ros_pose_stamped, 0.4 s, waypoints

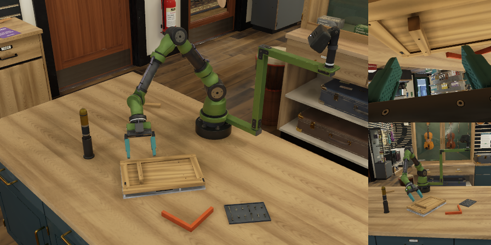R 454 27 95, 40 58 -71, -83 56 0, 89. Camera 1329 1145 1051, -61 -61 -50, -71 70 0
pose: {position: {x: 0.4544, y: 0.0272, z: 0.0954}, orientation: {x: -0.432, y: 0.817, z: 0.178, w: 0.337}}
gripper: {position: 0.0888}

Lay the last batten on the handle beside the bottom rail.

pose: {position: {x: 0.4330, y: 0.0053, z: 0.1029}, orientation: {x: -0.433, y: 0.817, z: 0.177, w: 0.337}}
gripper: {position: 0.0940}
